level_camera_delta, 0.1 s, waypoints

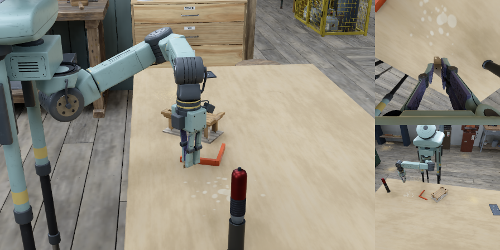R 2 606 1141, 0 100 0, 65 -1 -76, 17. Base. Camera 760, 0 41 91, 100 0 0

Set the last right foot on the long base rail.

R514490574501469500484 B500500500
